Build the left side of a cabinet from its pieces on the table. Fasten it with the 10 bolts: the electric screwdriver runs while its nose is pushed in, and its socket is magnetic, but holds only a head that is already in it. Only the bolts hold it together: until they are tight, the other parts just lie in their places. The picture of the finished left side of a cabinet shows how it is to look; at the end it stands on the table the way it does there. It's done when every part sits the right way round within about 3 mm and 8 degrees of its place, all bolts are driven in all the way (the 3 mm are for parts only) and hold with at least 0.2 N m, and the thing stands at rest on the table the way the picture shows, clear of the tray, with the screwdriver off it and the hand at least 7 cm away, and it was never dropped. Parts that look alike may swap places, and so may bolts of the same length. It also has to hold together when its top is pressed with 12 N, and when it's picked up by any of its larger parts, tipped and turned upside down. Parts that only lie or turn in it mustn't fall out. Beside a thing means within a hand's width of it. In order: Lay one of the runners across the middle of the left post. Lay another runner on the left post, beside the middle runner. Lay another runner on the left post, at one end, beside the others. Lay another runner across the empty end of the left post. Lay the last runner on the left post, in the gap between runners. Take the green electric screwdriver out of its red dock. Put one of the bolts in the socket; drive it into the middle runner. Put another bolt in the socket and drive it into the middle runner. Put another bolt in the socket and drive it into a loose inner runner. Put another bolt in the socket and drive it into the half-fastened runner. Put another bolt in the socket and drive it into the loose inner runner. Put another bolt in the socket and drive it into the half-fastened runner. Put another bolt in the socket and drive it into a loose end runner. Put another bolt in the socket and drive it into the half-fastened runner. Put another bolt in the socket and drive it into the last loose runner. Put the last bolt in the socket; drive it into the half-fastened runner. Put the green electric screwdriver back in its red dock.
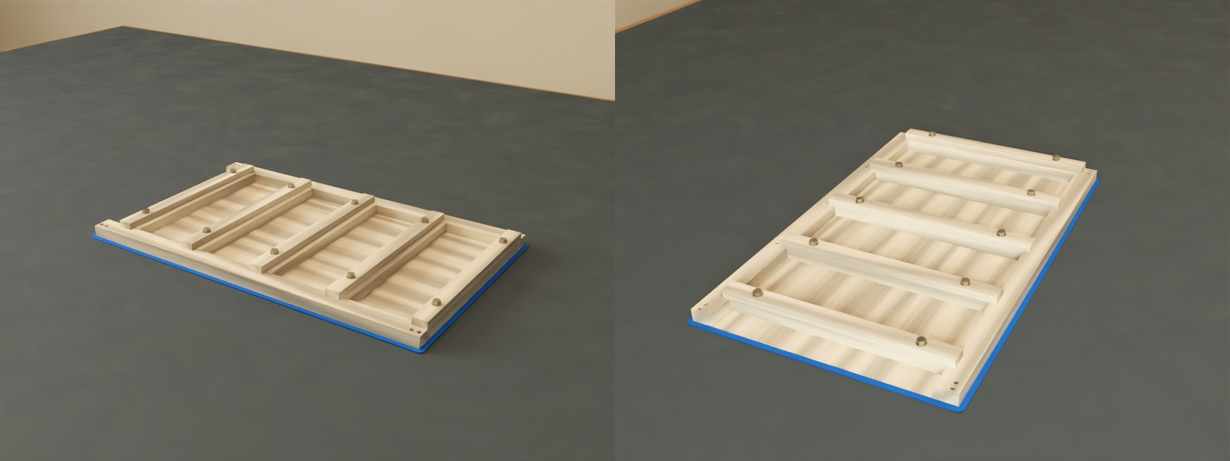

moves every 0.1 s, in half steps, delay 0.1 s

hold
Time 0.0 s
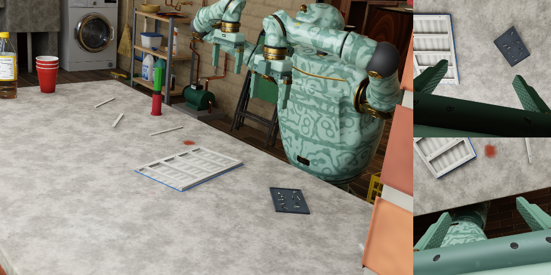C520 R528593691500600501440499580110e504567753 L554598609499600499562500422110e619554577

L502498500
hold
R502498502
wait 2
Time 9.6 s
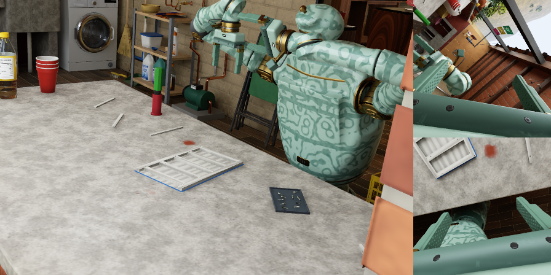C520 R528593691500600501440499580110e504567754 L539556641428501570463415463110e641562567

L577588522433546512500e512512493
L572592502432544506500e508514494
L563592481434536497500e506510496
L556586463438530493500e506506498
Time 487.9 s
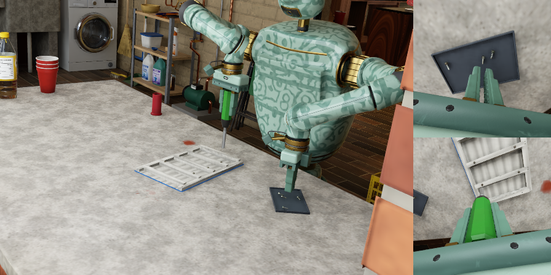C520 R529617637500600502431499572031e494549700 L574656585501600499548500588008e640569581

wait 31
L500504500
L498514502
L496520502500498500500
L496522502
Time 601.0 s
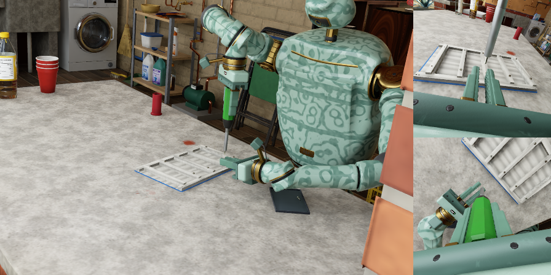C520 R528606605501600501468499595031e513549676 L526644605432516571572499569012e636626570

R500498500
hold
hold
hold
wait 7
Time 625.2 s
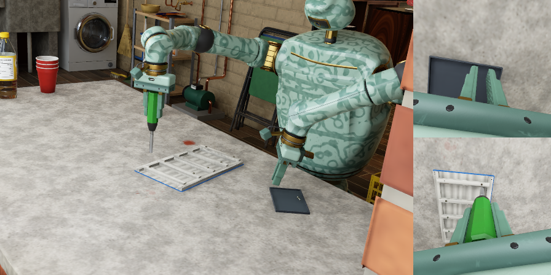C520 R472617617500600502407499537031e503567681 L570652588486599507499493600016e635561559

L590502491491486476500e537508488
L574508494491488480500e526514491
L546512494495492484500
L524512497498496492500e504512496
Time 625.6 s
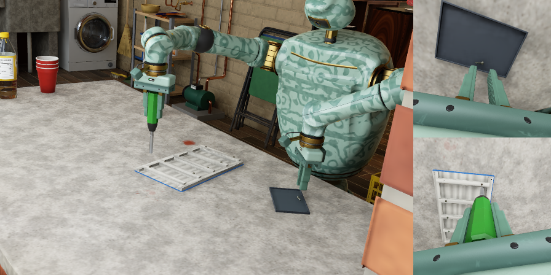C520 R472617617500600502407499537031e503567681 L585654586500600501490499599020e642563558

L514510499498498496500
hold
hold
hold
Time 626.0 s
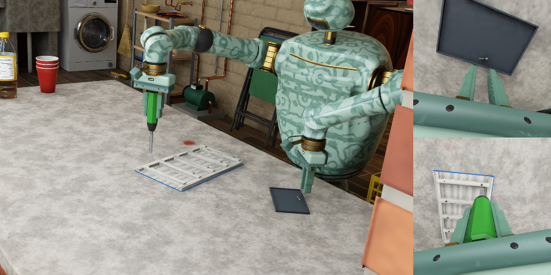C520 R472617617500600502407499537031e503567681 L587655586501600500489500599020e642564557

hold
hold
hold
hold
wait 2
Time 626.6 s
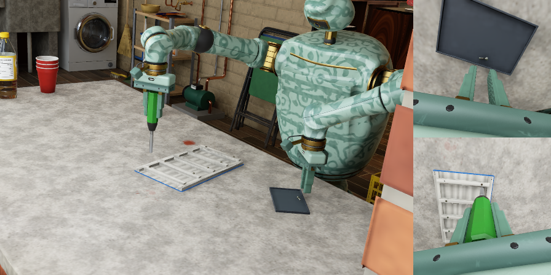C520 R472617617500600502407499537031e503567681 L587655586501600500489500599020e642564557

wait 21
L500502502
L492510500500502500500
L484520499
L484524499500502502500
L486522499500502502500
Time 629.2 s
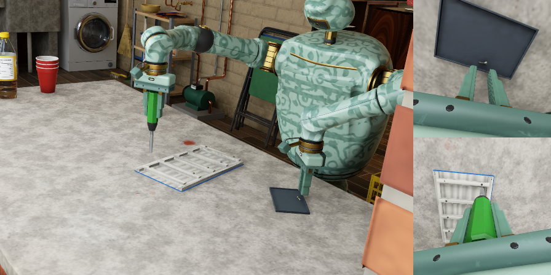C520 R472617617500600502407499537031e503568681 L584659586501600500490500600020e638567557

L494518500500502500500
L498512500
L502506500
L502502502
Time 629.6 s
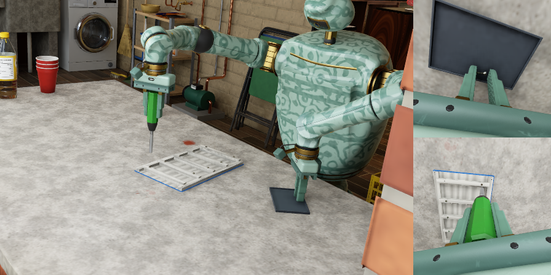C520 R472617617500600502407499537031e503567681 L582662586501600500491500600020e637569557

hold
hold
L502500502500500500497
hold
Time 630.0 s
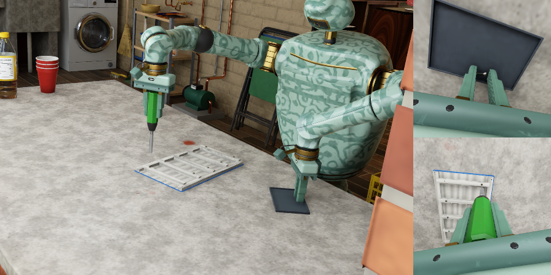C520 R472617617500600502407499537031e503568681 L583662586501600500491500600017e637569557

L502500500500500500497
hold
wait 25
L498494500
L494484500
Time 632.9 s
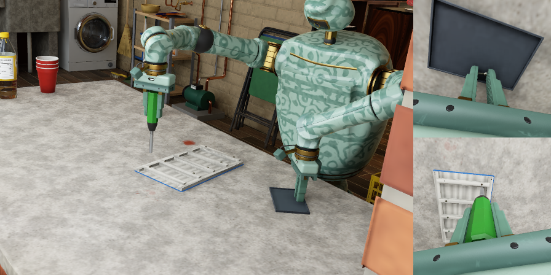C520 R472617617500600502407499537031e503568681 L583662586501600500491500600016e637569557

L488484503
L482496505
L484508505
L494512502
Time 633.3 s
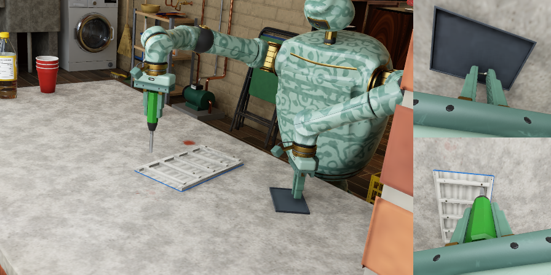C520 R472617617499600502407499537031e503567681 L579661586501600500491500600016e634569558

L500510500
hold
L502500502500500502505
hold
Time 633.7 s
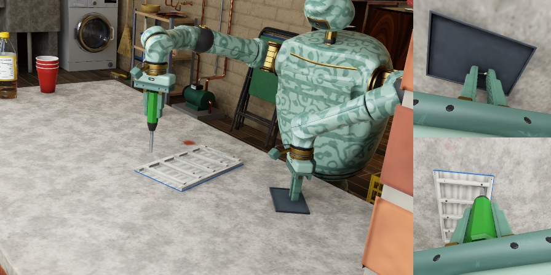C520 R472617617499600502407499537031e503567681 L579662586501600500491500600018e634570558

hold
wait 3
L502494502
L502480500500502500500
L502474498500518500503
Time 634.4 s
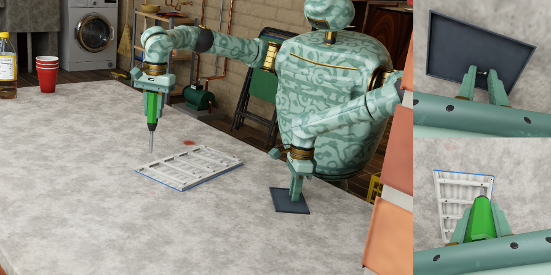C520 R472617617500600502407499537031e503568681 L579662586501600500492500600021e635569558

L502480498500542500500
L502488498498558500497
L502492498498564500500
L504494498500564500497
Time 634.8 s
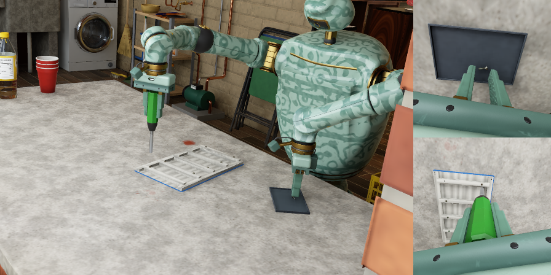C520 R472617617500600502407499537031e503568681 L579658586501600499525501597021e635565558

L502494496500564500500e508502498
L502494496500562500497
L502494496500562500500
L504494498500562500497
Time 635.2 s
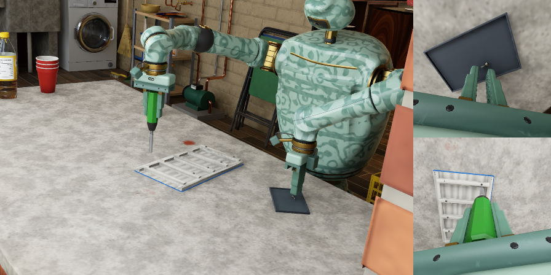C520 R472617617500600502407499537031e503567681 L579657585501600499568500573015e636565558

L502494498500558500500e506500498
L504494498500548500497e508510496
L502496500500534500500
L502496500500520500500
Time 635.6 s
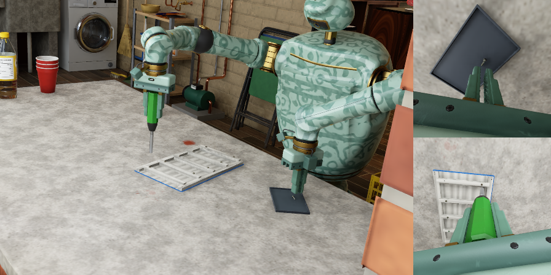C520 R472617617500600502407499537031e502568681 L579656584500600498592500540008e637565558

L502498500500508500500
L502500502500502500500
L502500502
hold
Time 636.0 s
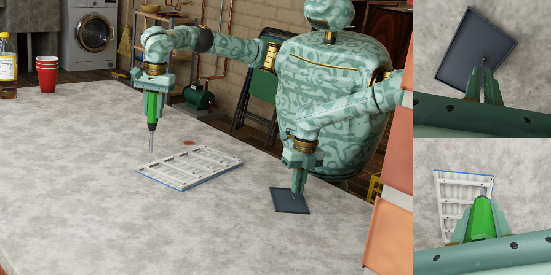C520 R472617617500600502407499537031e503568681 L580656584500600498594500534008e638565558

hold
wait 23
L500504500500502500500
L498516500500508500500
L498522502500510500500
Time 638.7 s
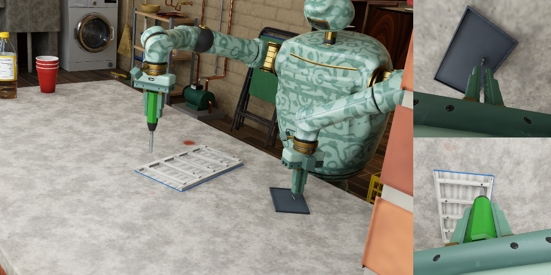C520 R472617617500600502407499537031e503568681 L579658584501600499595500532008e637566558

L498522502500508500500
L500520502500506500500
L500516500
L500510500
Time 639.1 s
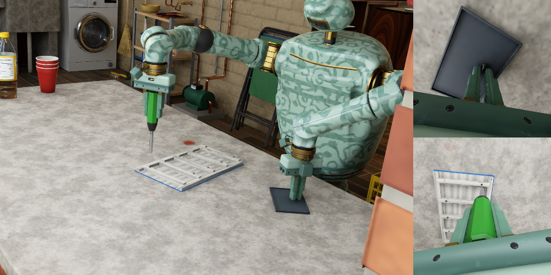C520 R472617617500600502407499537031e503568681 L579662585501600499596500527008e635569557

L502504502
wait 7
L502500502
hold
hold
L502500502500500500492
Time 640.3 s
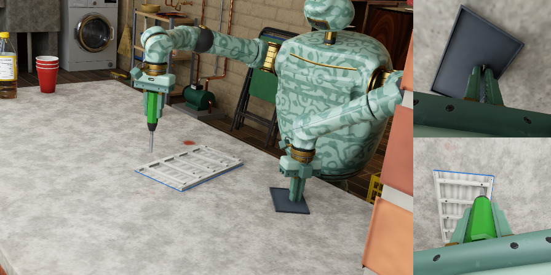C520 R472617617500600502407499537031e503568681 L579662584501600499596500527008e635569557

hold
hold
hold
hold
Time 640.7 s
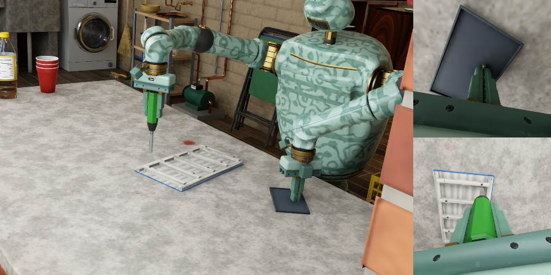C520 R472617617500600502407499537031e503568681 L579662585501600499596500527002e635569557

hold
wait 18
R504494500500494500500 L500492500
R508486500500484500500 L498478502
R516482497500466500500 L486462507506498508500
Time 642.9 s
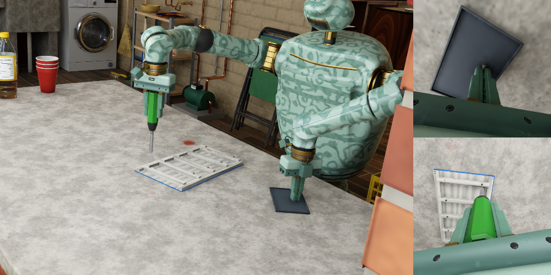C520 R473616617500600502405499531031e503567681 L579661585501600499596500527002e635568558

R524484495500440500500 L463450518521490519500
R530488494500422500500 L441454527536484528500
R532490496500414500500 L424468534546480536500
R532490496500410500500 L414480537552478539500
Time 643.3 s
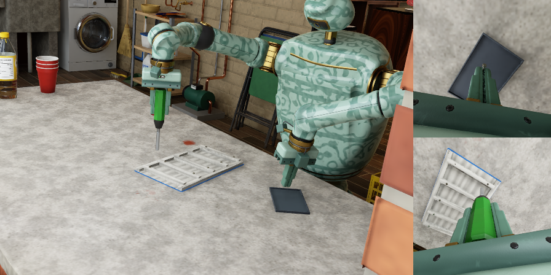C520 R479614616499600501403499477031e503564683 L567651590481596521592510539002e642572555

R532490494500408498500 L412486539554478541500
R534490492500410498500 L414486539556480539500
R534490494500410500500 L416480536558482537500
R532490494498410500500 L416478534560482535500
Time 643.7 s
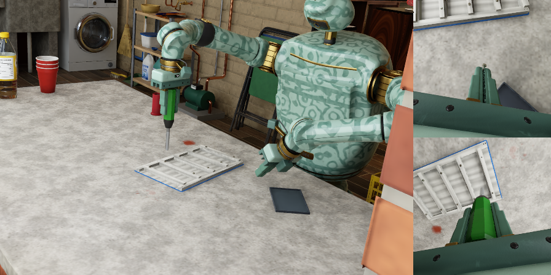C520 R485612614499600501442500419031e503562683 L547648598451570552581514557002e644591554

R532490494500410498500 L418478532562484533500
R534490494500408500500 L423482528560488531500
R536490494500410500500 L435486523553490527500
R536490494500410498500 L451490519541492522500
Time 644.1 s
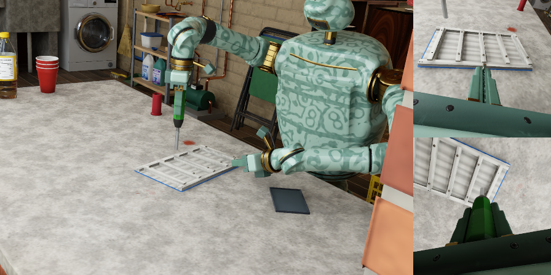C520 R492611613499600500508500400031e504559683 L531644604435531569574504568002e639615561

R534490494500408498500 L469498512527496515500
R532488494498410500500 L482504507516498507500
R534488494498410500500
R534488494500410500500
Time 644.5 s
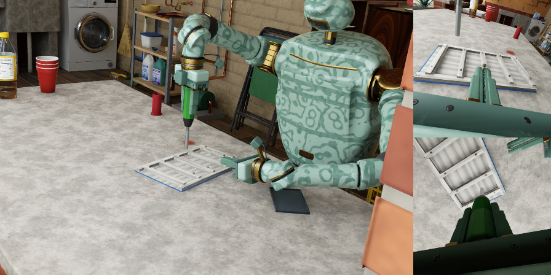C520 R499609611500600499571499429031e505557683 L526644605432516571572499569002e636624566

R534490494500410500500
R534490494500410498500
R534488496500410498500
R534488496498408500500
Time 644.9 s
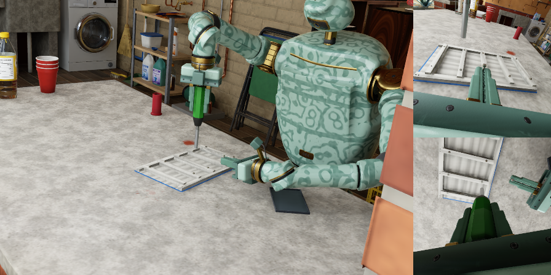C520 R506607609501600500600499492031e507554681 L526644606432516571572499569002e636624566

R534490496498410500500
R534490496500410498500
R534490494500408498500
R532490494500410500500
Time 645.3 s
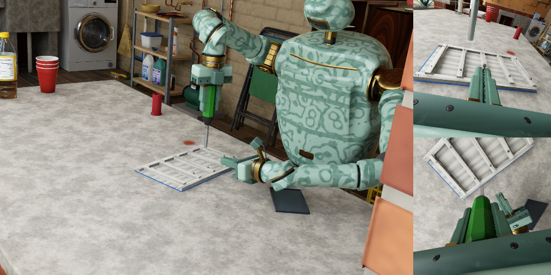C520 R514606607502600500581498559031e509553680 L526644606432516571572499569002e636624566

R532490494500410500500
R534492494500410500500
R534492494498410500500
R532492496498414500500
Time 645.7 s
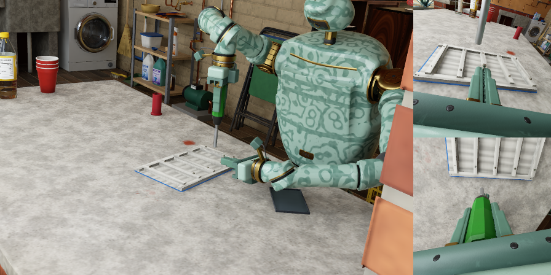C520 R522605606501600501524499597031e511551678 L526644606432516571572499569002e636624566

R528494497500424500500
R524500497500436500500
R518508497500452500500
R512514499500468500500 L500498502
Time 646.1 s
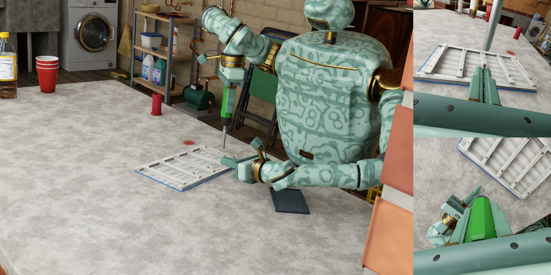C520 R527605605501600501475499597031e513550677 L526644606432516571572499569002e636624566

R506516500500486500500
R502514502500496500500 L502498502500500502500
hold
hold
